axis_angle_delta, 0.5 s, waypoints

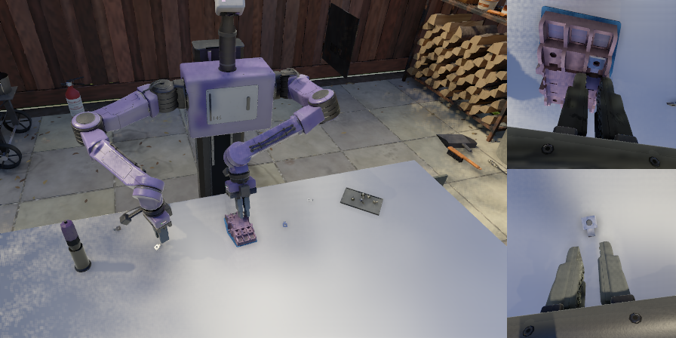R 494 -326 46, -3 7 -100, -92 -40 0, 19. L 469 -46 52, 37 2 -93, -8 100 -1, 14. Base. Camera 1320 -309 958, -74 25 -62, 29 96 4

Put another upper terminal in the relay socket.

right position: -0.1 0.0 -1.3
left position: 0.0 0.0 0.0
base: 0.0 0.0 0.0
